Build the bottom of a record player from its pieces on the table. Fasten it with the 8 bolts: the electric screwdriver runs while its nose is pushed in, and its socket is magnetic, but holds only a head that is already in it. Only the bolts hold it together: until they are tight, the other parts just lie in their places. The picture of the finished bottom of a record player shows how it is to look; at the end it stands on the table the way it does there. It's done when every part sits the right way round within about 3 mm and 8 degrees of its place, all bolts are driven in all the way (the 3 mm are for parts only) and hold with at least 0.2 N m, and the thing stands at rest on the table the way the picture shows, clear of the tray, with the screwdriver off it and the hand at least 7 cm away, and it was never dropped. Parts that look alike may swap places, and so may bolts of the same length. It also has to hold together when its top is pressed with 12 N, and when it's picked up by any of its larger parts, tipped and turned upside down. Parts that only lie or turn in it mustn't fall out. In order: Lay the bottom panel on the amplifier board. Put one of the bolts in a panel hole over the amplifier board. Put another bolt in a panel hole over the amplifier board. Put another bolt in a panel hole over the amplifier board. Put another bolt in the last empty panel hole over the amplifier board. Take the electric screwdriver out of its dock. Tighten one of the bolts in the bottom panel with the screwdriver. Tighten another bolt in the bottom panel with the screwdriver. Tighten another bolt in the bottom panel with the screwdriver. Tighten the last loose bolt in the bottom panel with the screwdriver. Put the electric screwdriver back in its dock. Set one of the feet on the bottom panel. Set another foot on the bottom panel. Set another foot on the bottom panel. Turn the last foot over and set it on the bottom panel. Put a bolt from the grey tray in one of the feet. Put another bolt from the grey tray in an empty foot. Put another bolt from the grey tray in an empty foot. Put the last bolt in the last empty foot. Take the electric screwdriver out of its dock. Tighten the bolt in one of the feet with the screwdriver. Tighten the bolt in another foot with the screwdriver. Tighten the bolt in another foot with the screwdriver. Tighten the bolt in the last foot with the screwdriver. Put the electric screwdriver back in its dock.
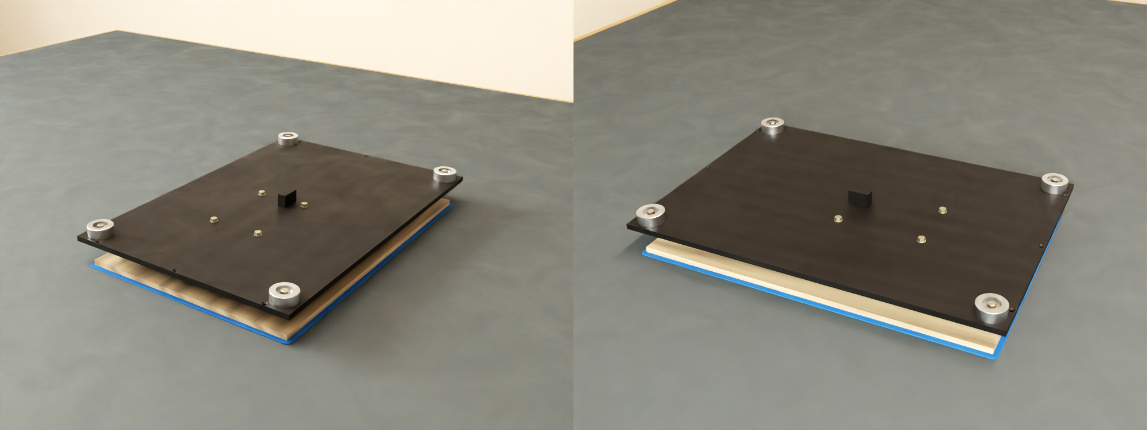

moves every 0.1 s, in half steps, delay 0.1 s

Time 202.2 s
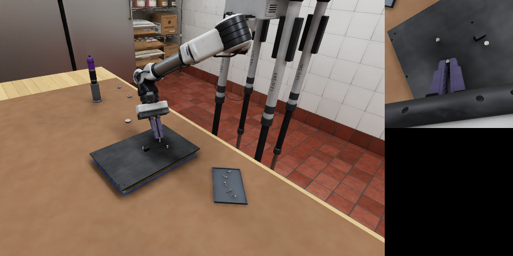C532 R478622426529579446411501454006e533529428

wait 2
R500502500
R500498498
hold
R498498500
hold
R498502500
R500504500
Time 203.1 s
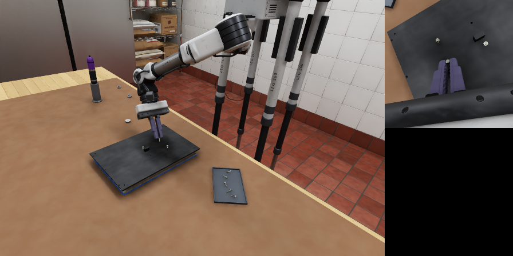C532 R478622425528580447411501454006e533529428

hold
R500502500
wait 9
R500498500
R500496500
R500496502
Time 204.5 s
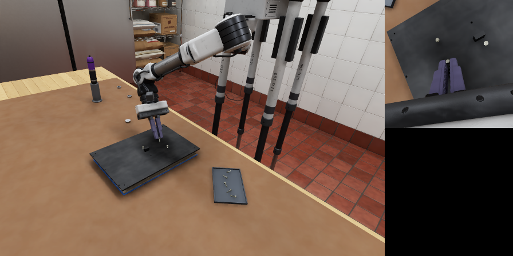C532 R478622425528580446411501454006e533529428

R500500502
hold
R500504500
R500504500
R500504498
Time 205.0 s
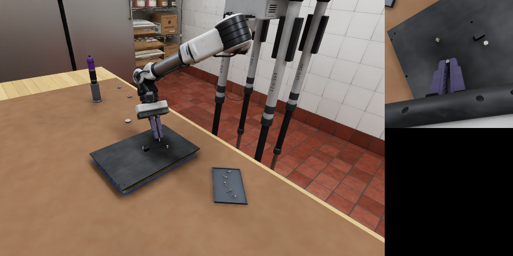C532 R478622426528580447411501454006e533529428

hold
hold
R500502500
hold
hold
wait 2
